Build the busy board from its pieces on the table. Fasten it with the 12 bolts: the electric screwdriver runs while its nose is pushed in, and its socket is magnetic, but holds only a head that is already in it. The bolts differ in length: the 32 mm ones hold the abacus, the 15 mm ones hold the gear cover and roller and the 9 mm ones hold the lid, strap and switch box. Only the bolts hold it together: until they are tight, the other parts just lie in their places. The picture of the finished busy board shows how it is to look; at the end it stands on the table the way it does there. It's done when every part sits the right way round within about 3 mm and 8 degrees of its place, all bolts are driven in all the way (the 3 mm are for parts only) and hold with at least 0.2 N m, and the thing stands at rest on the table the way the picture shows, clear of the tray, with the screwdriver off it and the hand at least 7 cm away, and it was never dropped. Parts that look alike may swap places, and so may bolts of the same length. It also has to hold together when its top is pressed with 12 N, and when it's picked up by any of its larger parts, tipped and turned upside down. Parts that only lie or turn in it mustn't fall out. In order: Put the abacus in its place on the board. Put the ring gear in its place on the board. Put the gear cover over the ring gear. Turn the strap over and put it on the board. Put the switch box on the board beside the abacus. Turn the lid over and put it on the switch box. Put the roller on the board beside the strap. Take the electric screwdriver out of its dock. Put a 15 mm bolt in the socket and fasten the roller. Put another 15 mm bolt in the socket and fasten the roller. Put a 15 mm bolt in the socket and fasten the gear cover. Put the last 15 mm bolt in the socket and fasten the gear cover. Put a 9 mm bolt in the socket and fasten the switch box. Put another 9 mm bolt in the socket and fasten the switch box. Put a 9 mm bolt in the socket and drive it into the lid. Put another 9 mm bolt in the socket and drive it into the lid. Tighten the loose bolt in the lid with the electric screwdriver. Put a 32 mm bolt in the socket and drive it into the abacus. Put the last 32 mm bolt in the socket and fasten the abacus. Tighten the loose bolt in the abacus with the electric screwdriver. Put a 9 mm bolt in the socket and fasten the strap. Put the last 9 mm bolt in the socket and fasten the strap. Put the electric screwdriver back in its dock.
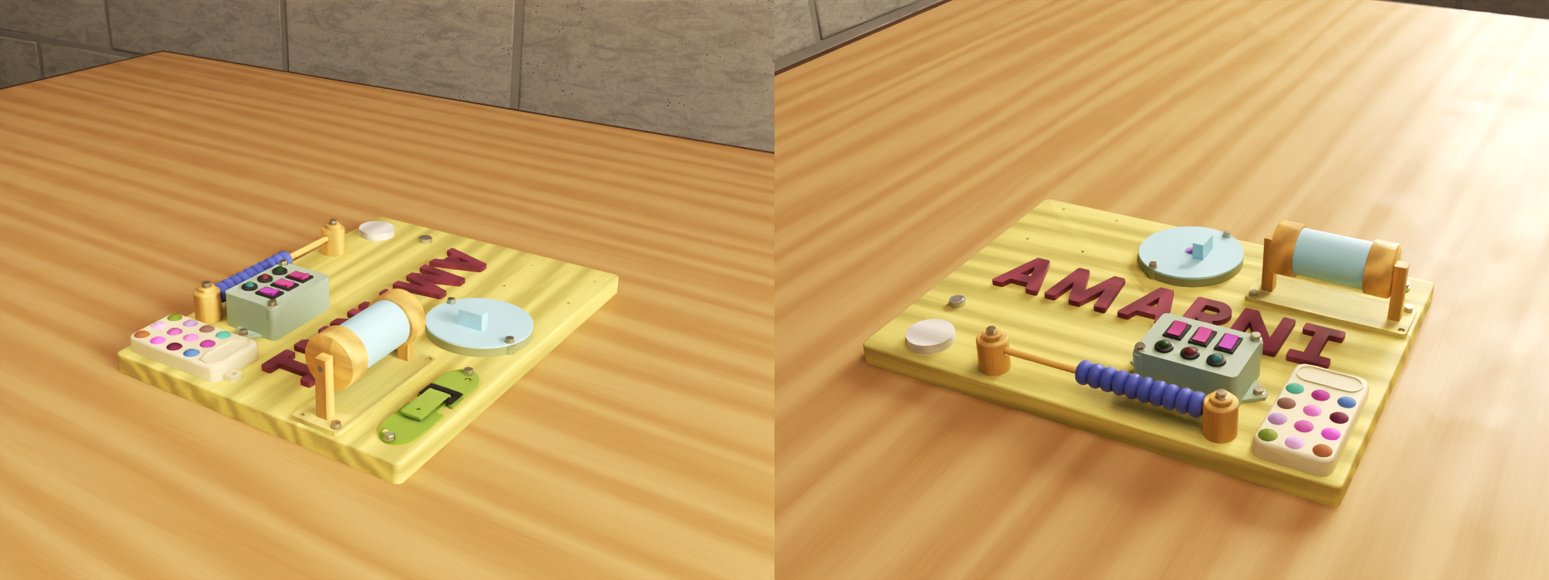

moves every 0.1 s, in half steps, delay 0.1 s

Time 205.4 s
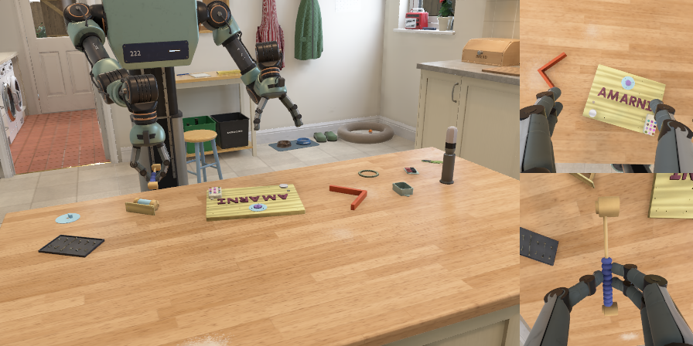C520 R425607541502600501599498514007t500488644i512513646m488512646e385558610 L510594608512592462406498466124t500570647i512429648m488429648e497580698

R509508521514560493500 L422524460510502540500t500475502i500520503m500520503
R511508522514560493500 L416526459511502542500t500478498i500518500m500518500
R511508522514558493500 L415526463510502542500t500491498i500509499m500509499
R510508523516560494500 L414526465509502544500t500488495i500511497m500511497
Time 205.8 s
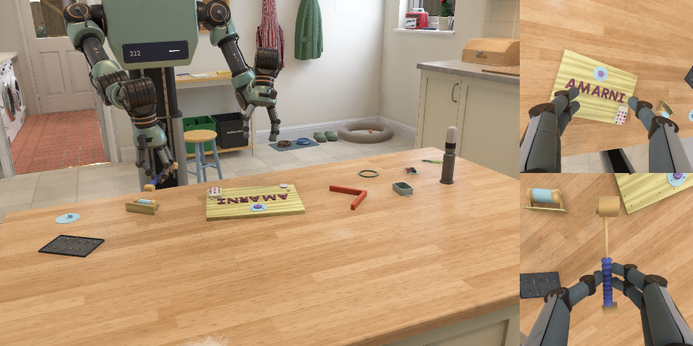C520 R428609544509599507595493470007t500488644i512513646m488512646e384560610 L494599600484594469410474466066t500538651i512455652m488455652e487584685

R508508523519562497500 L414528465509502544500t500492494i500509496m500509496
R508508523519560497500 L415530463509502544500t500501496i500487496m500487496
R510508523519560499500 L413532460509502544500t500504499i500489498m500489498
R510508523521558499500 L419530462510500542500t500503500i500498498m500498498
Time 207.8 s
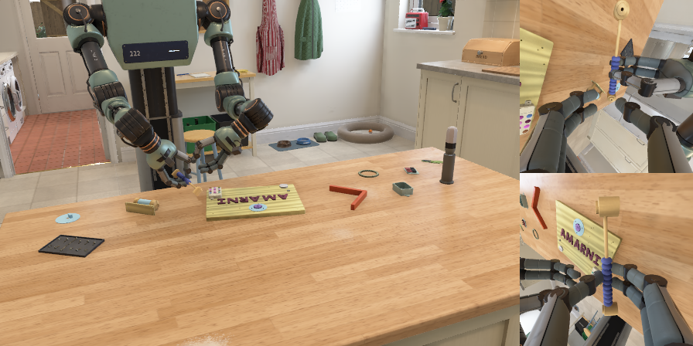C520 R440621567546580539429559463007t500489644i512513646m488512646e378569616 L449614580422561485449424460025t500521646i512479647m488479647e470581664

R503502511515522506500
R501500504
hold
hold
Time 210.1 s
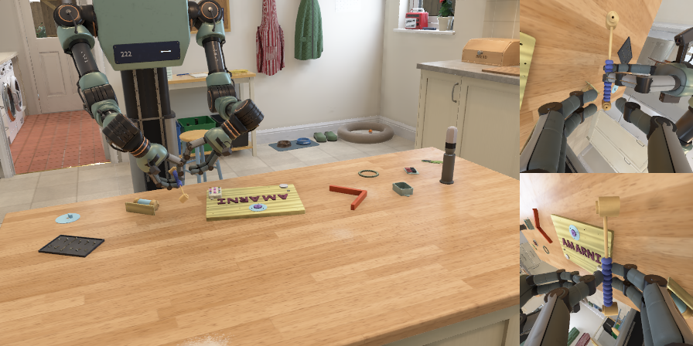C520 R434622567549577541421559484007t500489644i512513646m488512646e370570616 L442614578422561485449424460025t500522646i512479647m488479647e463581662

hold
hold
hold
hold
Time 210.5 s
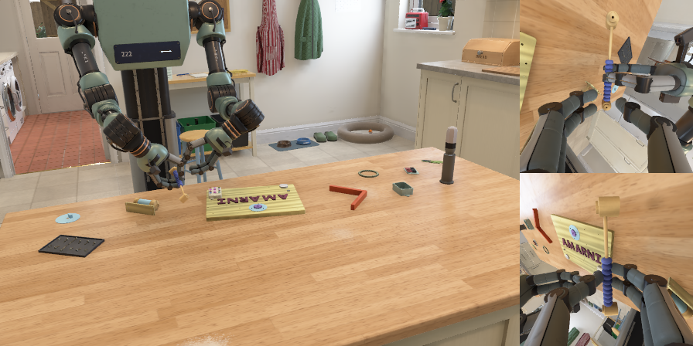C520 R434622567549577541421559484007t500489644i512513646m488512646e370570616 L443614578422561485449424460025t500522646i512479647m488479647e463581662

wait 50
Ri500475487
hold
hold
hold
hold
hold
hold
hold
hold
hold
hold
hold
hold
hold
hold
hold
hold
hold
hold
hold
hold
hold
hold
hold
hold
hold
hold
hold
hold
hold
hold
hold
hold
hold
hold
hold
L488504499501502498500
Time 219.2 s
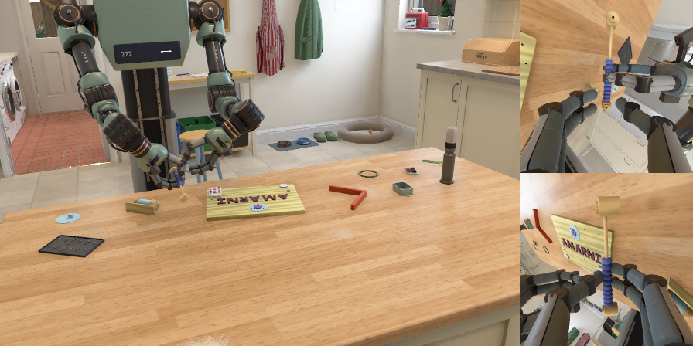C520 R434622567549577541421559484007t500489644i512513646m488512646e370570616 L443614578422561485449424460025t500522646i512479647m488479647e463581662

L474512497501504496500
L466516495501504496500
L464518495501504496500
L468518496501502496500
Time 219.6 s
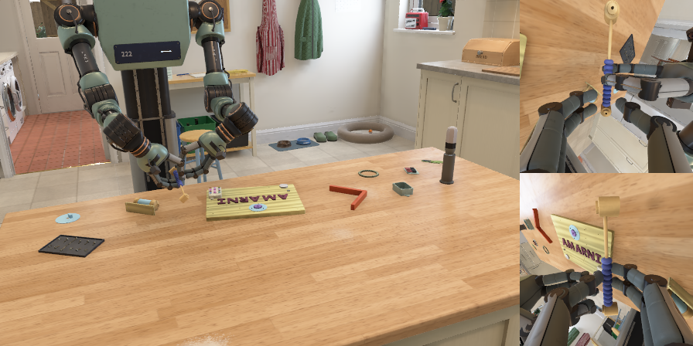C520 R434622567549577541421559484007t500489644i512513646m488512646e370570616 L437618577423563487446426460025t500522646i512479647m488479647e460580661

L478514498
L485508500
L495502503
hold
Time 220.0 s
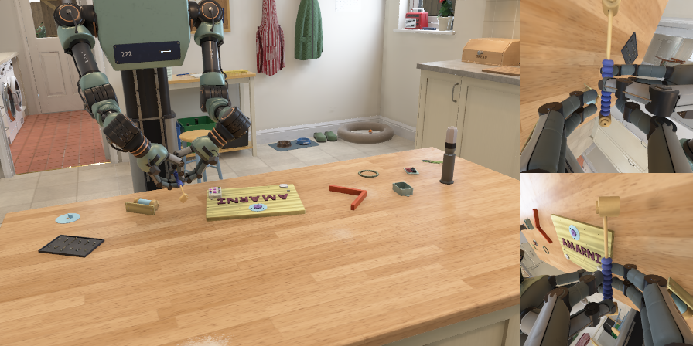C520 R434622567549577541421559484007t500489644i512513646m488512646e370570616 L433621576424564488445427460025t500522646i512479647m488479647e456580660

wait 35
Rm500474487
Lt500498500i500502500m500502500
Lt500495500i500505500m500505500
Lt500495500i500505500m500505500
Lt500495500i500505500m500505500
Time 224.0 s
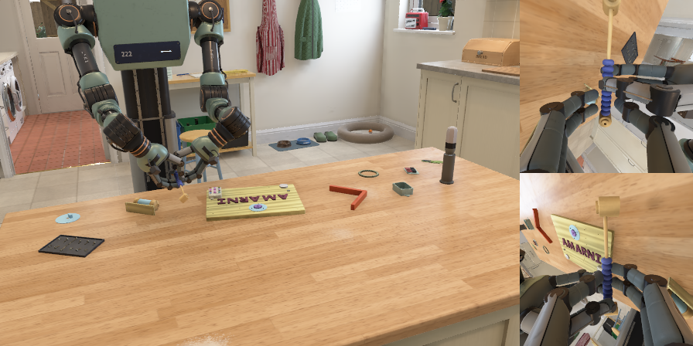C520 R434622567549577541421559484007t500489644i512513646m488512646e370570616 L433621576424564488445427460020t500519646i512482647m488482647e456580660

Lt500495500i500505500m500505500
Lt500495500i500505500m500505500
Lt500495500i500506500m500505500
Lt500492496i500507497m500506497
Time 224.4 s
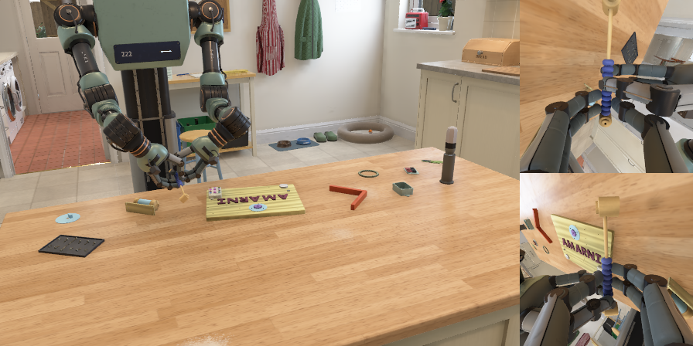C520 R434622567549577541421559484007t500489644i512513646m488512646e370570616 L433621576424564488445427460011t500515646i512486647m488486647e456580660

Lt500480490i500516493m500515493
Lt500470481i500524487m500524487
Lt500469481i500525487m500524488
Lt500469481i500525487m500525488
hold
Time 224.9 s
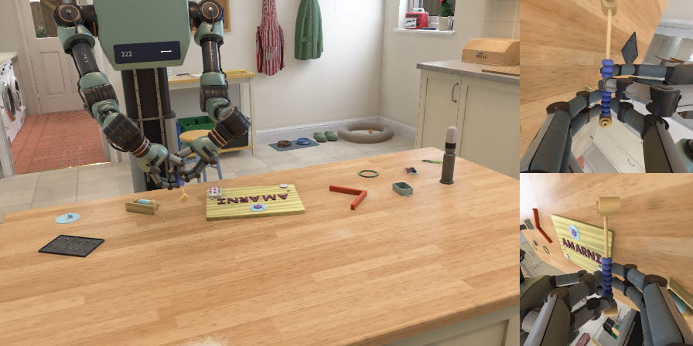C520 R434622567549577541421559484007t500489644i512513646m488512646e370570616 L433621576424564488445427460007t500512645i512488647m488488646e456580660

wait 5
Rt500525486i500478490m500478490
Rt500511495i500491496m500490496
Rt500499500i500501500m500501500 Li500526487
Rt500498500i500502500m500502500
Rt500498500i500503500m500503500
Rt500497500i500503500m500504500
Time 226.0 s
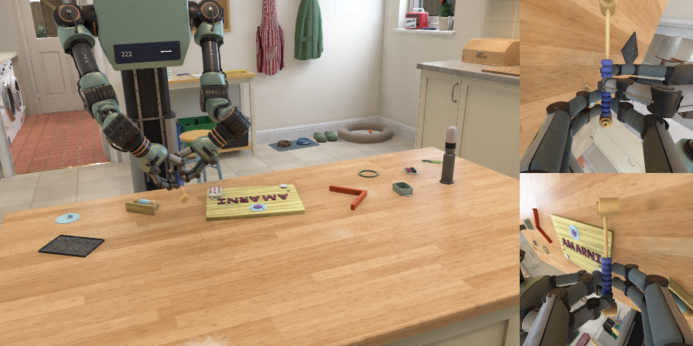C520 R434622567549577541421559484012t500486645i512515647m488514647e370570615 L433621576424564488445427460007t500512645i512488647m488488646e456580660

Rt500494500i500506500m500506500
Rt500494500i500504500
Ri500503500 Lt500470482
hold
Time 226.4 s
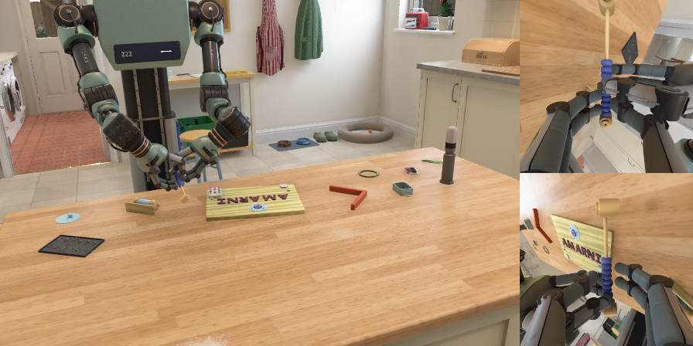C520 R434622567549577540421559484023t500480645i512520647m488520647e370570616 L433621576424564488445427460007t500512645i512488647m488488646e456580660

Rt500499501
hold
Li500526486
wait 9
R494490498
R487480494
R480470489
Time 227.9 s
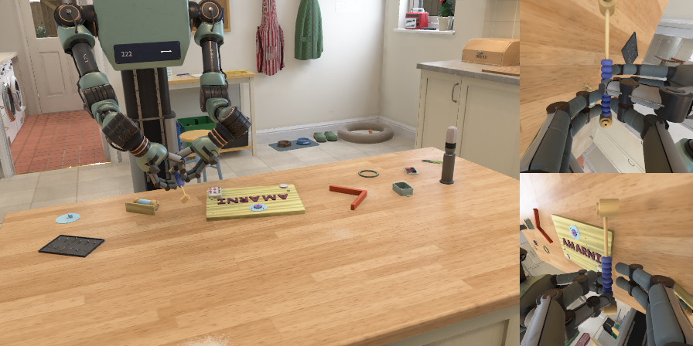C520 R433621566549577540421559484025t500478646i512521647m488521647e370570615 L433621576424564488445427460007t500512645i512488647m488488646e456580660

R477464486
R479468486 L507502512503494495500
R484476490 L518506527509484490500
R491486495 L531510546517472484500
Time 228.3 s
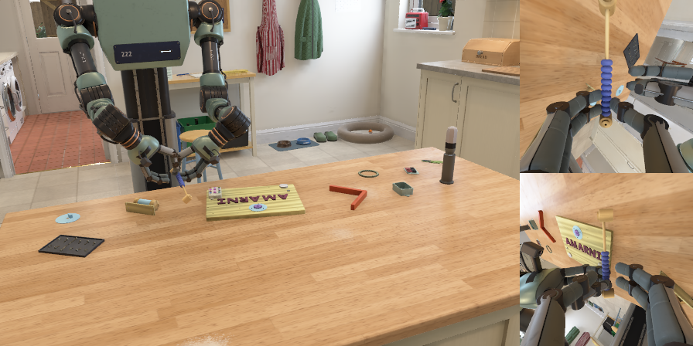C520 R429615563549577540421559484025t500478646i512521647m488521647e368570614 L434621578426566487444429457007t500512645i512488647m488488646e456581661

L542516561522464479500
L548520567523458475500
L552524570526454472500
L554522570529454470500m500524488
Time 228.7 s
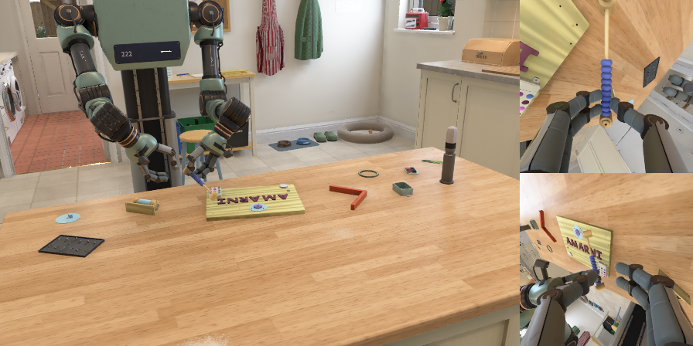C520 R428613562549577541421559484025t500478646i512521647m488521647e367570613 L444626590444580480450447431007t500512645i512488647m488489646e453587675

L552522570528456472500
L552522570528454472500
L552522568528454472500
L551522565527456470500
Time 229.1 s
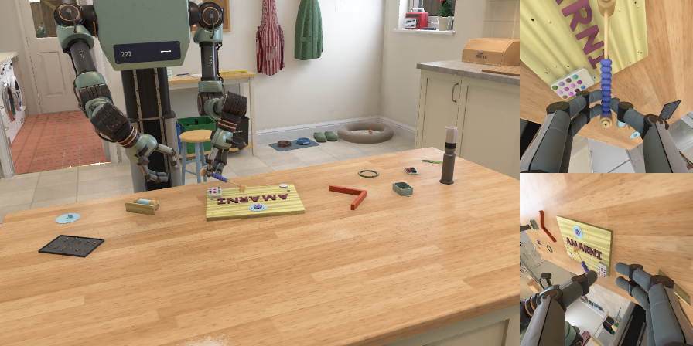C520 R428614562549577541421559484025t500478646i512521647m488521647e367569612 L457631605469593483471473408007t500512645i512488647m488489646e449590689

L551524565527456470500
L548522562526458472500
L546522560526458474500
L531524539517472482500
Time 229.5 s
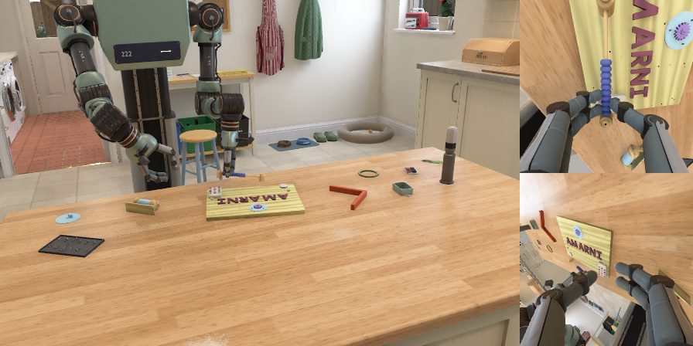C520 R428614562549577541421559484025t500478646i512521647m488521647e367569612 L469637619493600495499495400007t500512645i512487647m488489646e446590696

L515528523511486490500i500527485
L504518507
hold
hold
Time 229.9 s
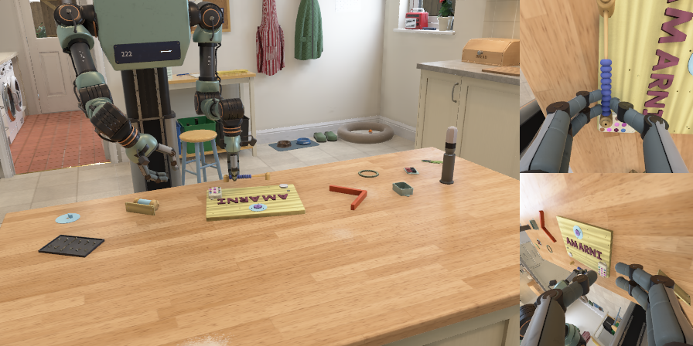C520 R428614562549577541421559484025t500478646i512521647m488521647e367569612 L472642623499600502510502400007t500512645i512488647m488489646e445590698

hold
hold
hold
hold
hold
hold
hold
hold
hold
hold
hold
hold
hold
hold
hold
Lt500471483
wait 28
Li500528484
hold
hold
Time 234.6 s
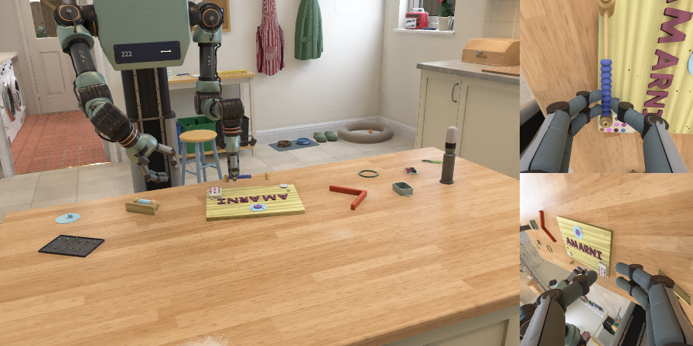C520 R428614562549577541421559484025t500478646i512521647m488521647e367569612 L472642623500600502509502400007t500512645i512488646m488489646e445590698

hold
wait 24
L499506502503502497500
L501522504506508493500
L499530502508508494500
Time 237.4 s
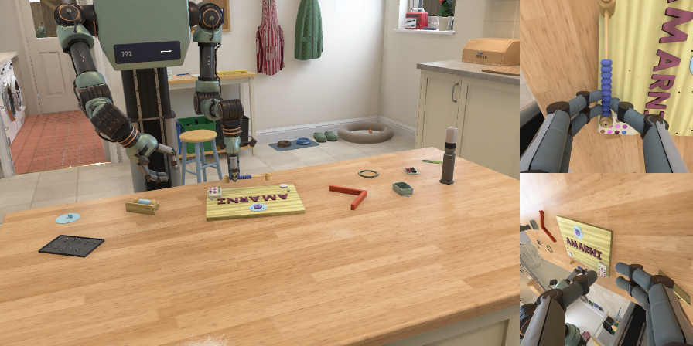C520 R428614562549577540421559484025t500478646i512521647m488521647e367569612 L472643623501600503508503400007t500512645i512488646m488489646e445590697

L499526502505504497500
L499516502501502498500
hold
hold
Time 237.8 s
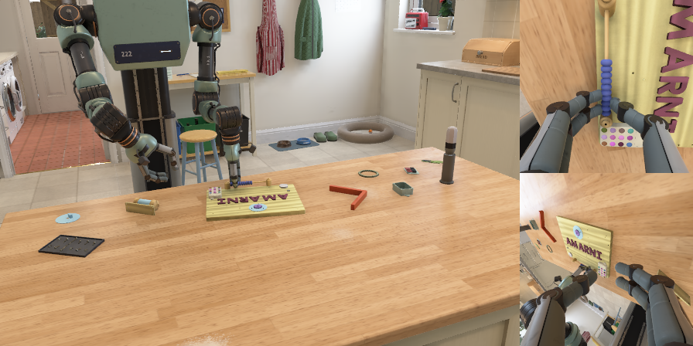C520 R428614562549577541421559484025t500478646i512521647m488521647e367569612 L473648623504600506505506400007t500512645i512488646m488489646e444590696

L499498502
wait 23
Lm500523488
hold
hold
hold
hold
hold
hold
hold
hold
hold
hold
hold
hold
hold
hold
hold
hold
hold
hold
Lt500469481i500525487m500524487
hold
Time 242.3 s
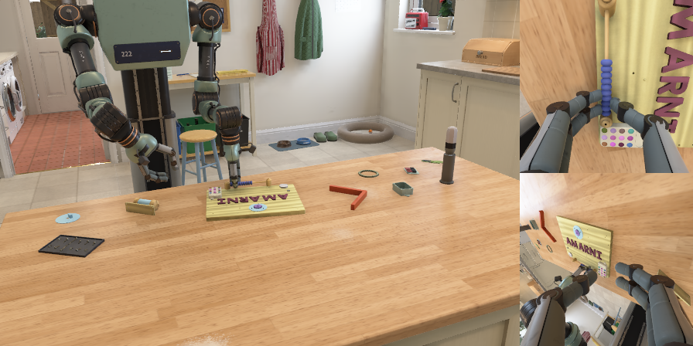C520 R428614562549577541421559484025t500478646i512521647m488521647e367569612 L473648624504600506505506400007t500512645i512488646m488489646e443590696

L499500502501500502500
hold
L500500500m500524488
L498502501
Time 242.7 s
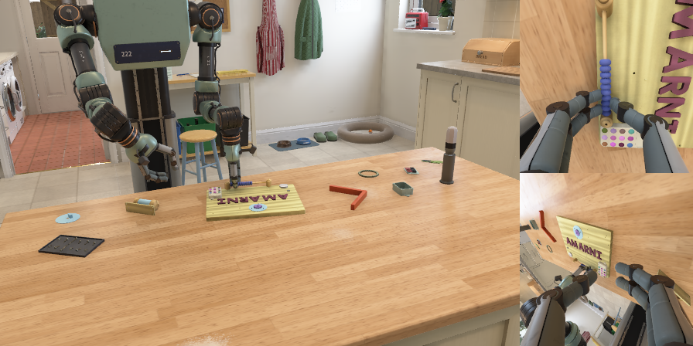C520 R428614562549577541421559484025t500478646i512521647m488521647e367569612 L473649624503600507505507400007t500512645i512487646m488489646e444590696

L498502501
L499502502
L499502502
L499502502
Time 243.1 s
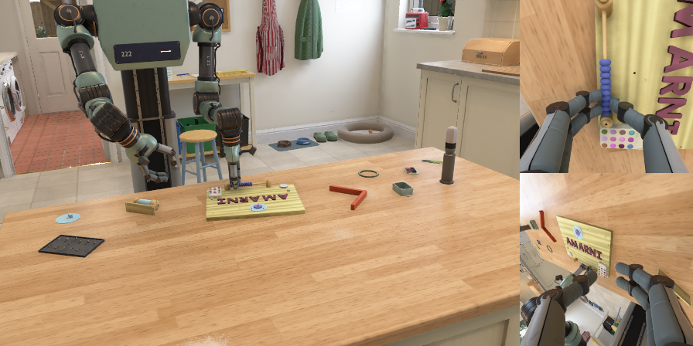C520 R428614562549577541421559484025t500478646i512521647m488521647e367569612 L473649624503600507505507400007t500512645i512487646m488489646e444590696

L499502502
L500502500
L499504502t500470481
L499498502
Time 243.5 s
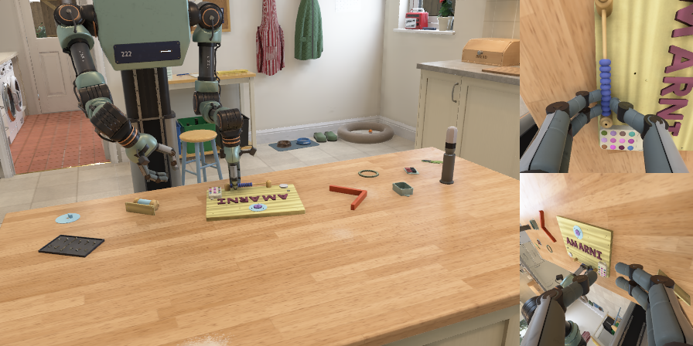C520 R428613562549577540421559484025t500478646i512521647m488521647e367569612 L473650624503600507505507400007t500512644i512487646m488489646e444590696

hold
hold
hold
hold
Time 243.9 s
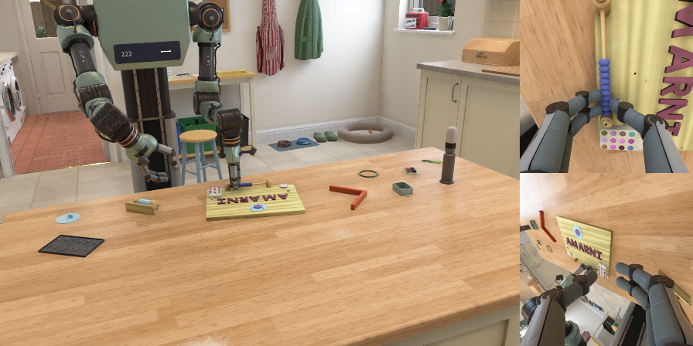C520 R428614562549577541421559484025t500478646i512521647m488521647e367569612 L473650624503600507505507400007t500512644i512487647m488489646e444590696

hold
hold
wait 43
L500496500500502500500
L498496499500506500500
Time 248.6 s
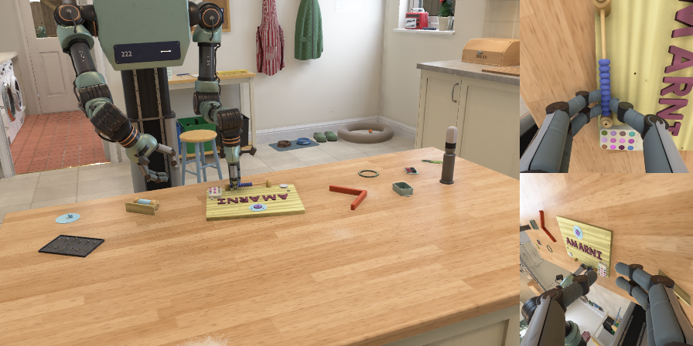C520 R428614562549577541421559484025t500478646i512521647m488521647e367569612 L473650624503600507504507400007t500512644i512487647m488489646e444590696

L498498499500506500500
L500500500
hold
L499500502
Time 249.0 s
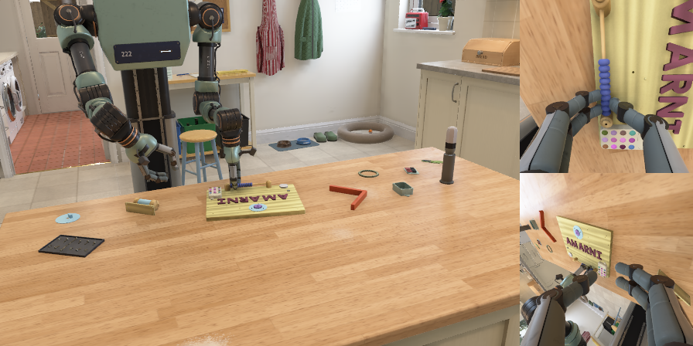C520 R428614562549577541421559484025t500478646i512521647m488521647e367569612 L473650623503600507501507400007t500512644i512487647m488489646e444590695

hold
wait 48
Lt500474486i500523489m500521490
Lt500489495i500510496m500509496
Lt500501500i500499500m500499500
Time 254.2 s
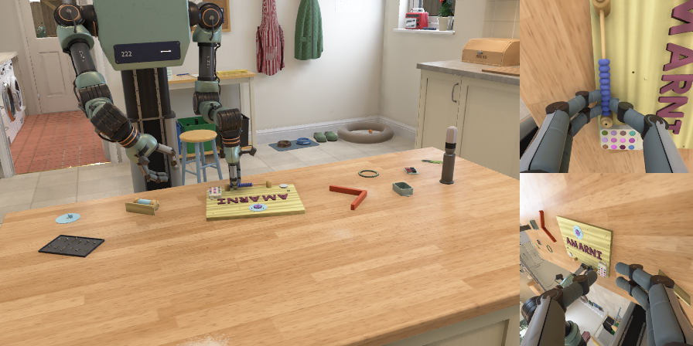C520 R428614562549577541421559484025t500478646i512521647m488521647e367569612 L473650623503600507501507400007t500512644i512487647m488489646e444590695

Lt500502500i500498500m500498500
Lt500502500i500497500m500497500
Lt500503500i500497500m500496500
Li500497500m500496500
Lt500503500m500496500
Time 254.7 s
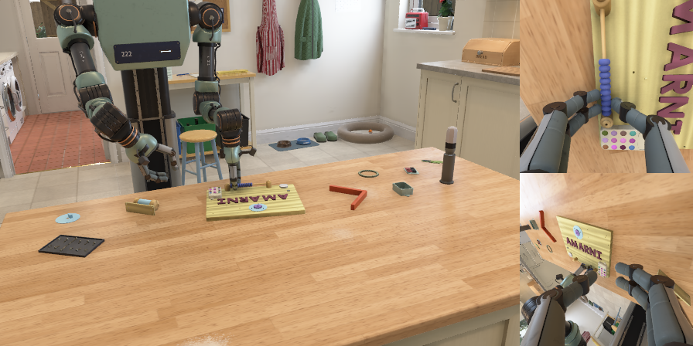C520 R428614562549577541421559484025t500478646i512521647m488521647e367569612 L473650623503600507501507400014t500515645i512483647m488485646e444590695

Lt500503500
hold
Lt500502501
hold
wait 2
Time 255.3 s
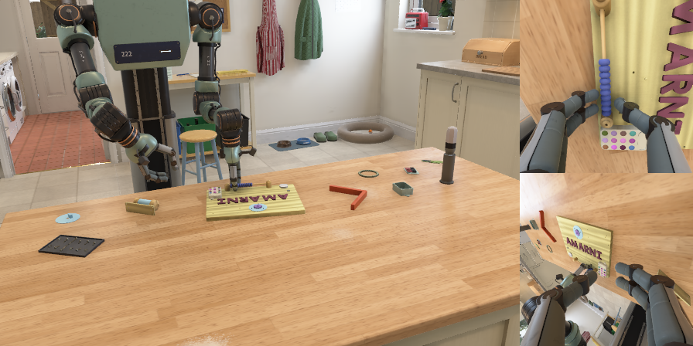C520 R428614562549577541421559484025t500478646i512521647m488521647e367569612 L473650623503600507501507400021t500520646i512481647m488481646e444590695

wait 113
L499490502
L499472502
L498460501
L498456501
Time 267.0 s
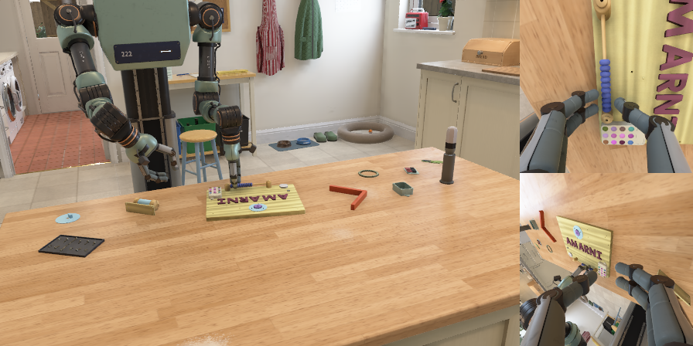C520 R428614562549577541421559484025t500478646i512521647m488521647e367569612 L473646623503600507501507400021t500520646i512481647m488481646e444590695

L499466502
L500482500
hold
L499498502
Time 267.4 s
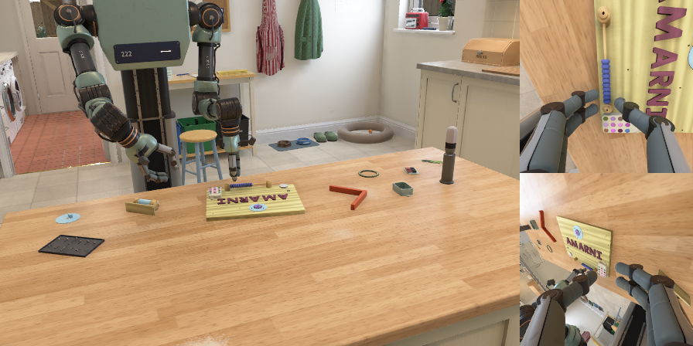C520 R428614562549577541421559484025t500478646i512521647m488521647e367569612 L473641623503600507501507400021t500520646i512481647m488481646e443590695

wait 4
Lt500502500i500498500m500498501
Lt500512504i500487503m500487504
Lt500528505i500470504m500471504
Lt500544502i500454501m500454501
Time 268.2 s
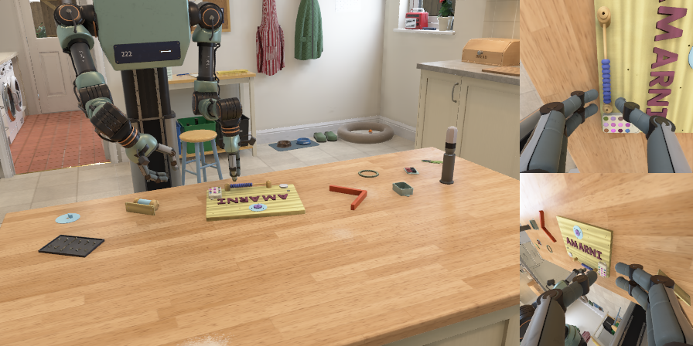C520 R428614562549577541421559484025t500478646i512521647m488521647e367569612 L473641623503600507501507400027t500523647i512478648m488478648e443590695

Lt500541497i500461497m500461497
Li500471495m500471495
Lt500515495
Lt500507498i500493498
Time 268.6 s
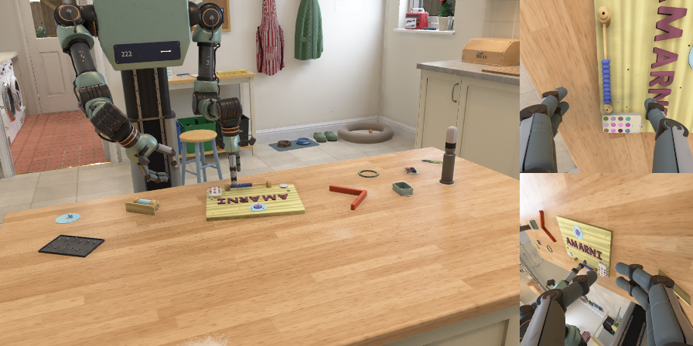C520 R428614562549577541421559484025t500478646i512521647m488521647e367569612 L473641623503600507501507400118t500568648i512433648m488433648e443590695

hold
hold
hold
hold
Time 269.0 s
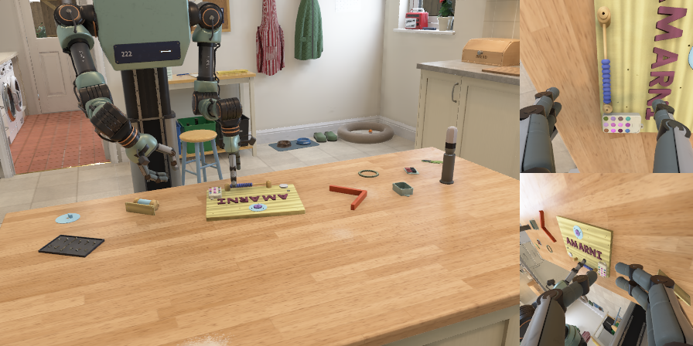C520 R428614562549577541421559484025t500478646i512521647m488521647e367569612 L473641623503600507501507400126t500576646i512426646m488427647e443590695

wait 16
R499496502 L501498502t500498500i500502500m500501500
R502486494 L513490506500506500500t500496501i500503501m500503501
R504472486 L528480510500512500500t500491503i500507503m500507503
R508454477 L554478516498520501500t500480505i500515504m500516504
R514440471 L574480526499528502500t500474505i500520505m500520505
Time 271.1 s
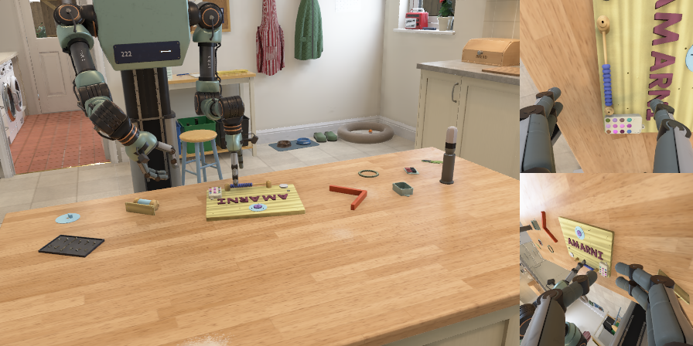C520 R429611561549577540421559484025t500478646i512521647m488521647e368568611 L476639624503600507497507400125t500571647i512429647m488429647e447591695

R515434467 L585478531499532502500t500470503i500523503m500523503
R513436466 L591476531499534502500t500477500i500519501m500519501
R509452475 L590478528499534502500t500485498m500513499
R504466485 L592478527499536502500t500490496i500510498m500510498
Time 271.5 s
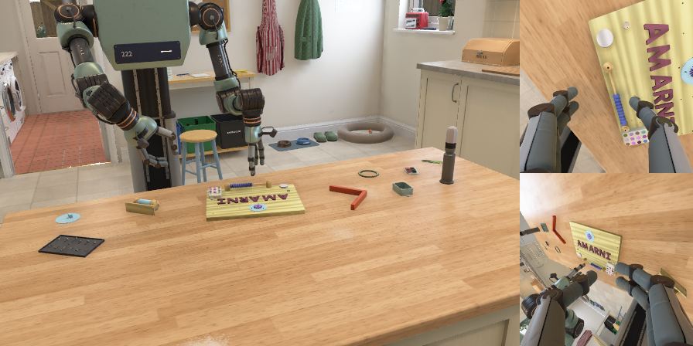C520 R432598553549577541421559484025t500478646i512521647m488521647e370559603 L493634630503600505474506404069t500540652i512453652m488454652e470588703

R500482494 L590478526499534502500t500491494i500510496m500509496
L590478528500534500500t500488493i500513495m500513495
L591478531498534499500t500518498i500490497m500490497
L591480532498534501500t500517498i500490497m500490497
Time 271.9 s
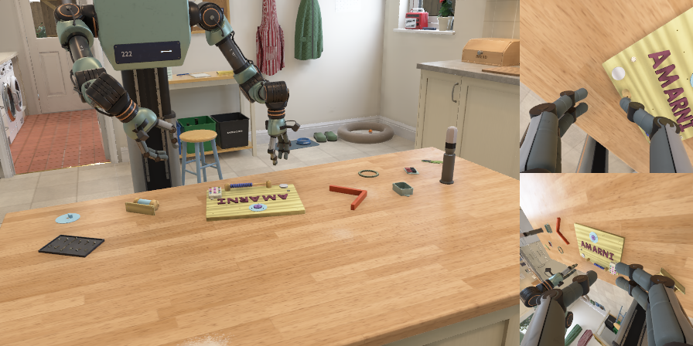C520 R433593551549577541421559484025t500478646i512521647m488521647e371555600 L514630636504600505449506414042t500526646i512467648m488467648e494578711

L590478534499534502500t500514500i500491499m500491499
L590476534499534502500t500498499i500502499m500502499
R498498501 L590476534500534500500t500484497i500513498m500512498
L587478531500534500500t500478495i500517497m500517497
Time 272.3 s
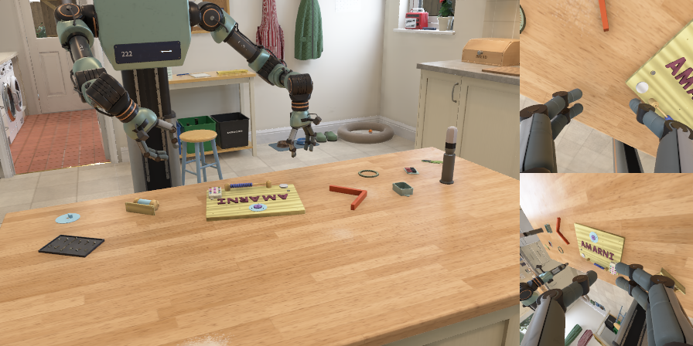C520 R433594551549577540421559484025t500478646i512521647m488521647e371555600 L535626643503600503429504430065t500541645i512459646m488459646e510562718

L589478532499534502500t500476493i500519496m500519496
L589476530498534501500t500484493i500513496m500513496
L589474530498534499500t500492495i500507496m500507496
L589472530500534500500t500498497i500503497
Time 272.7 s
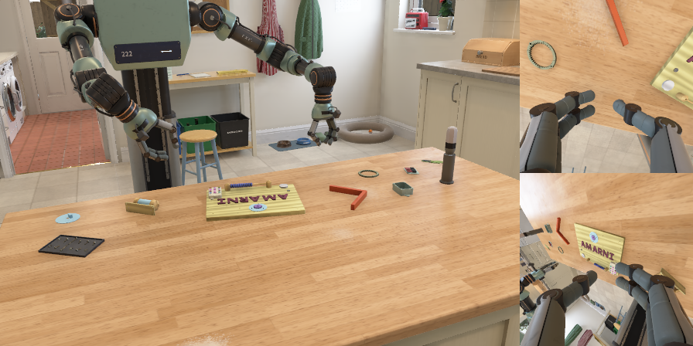C520 R433594551549577541421559484025t500478646i512521647m488521647e371555600 L555621650502600502413503450020t500515638i512478642m488479642e518550719

L589474530500536500500t500502499i500500498m500500498
L587476530500536500500t500496493i500513482m500513482
L584478527500534500500t500492485i500512484m500512484
L578480525500530500500t500492484
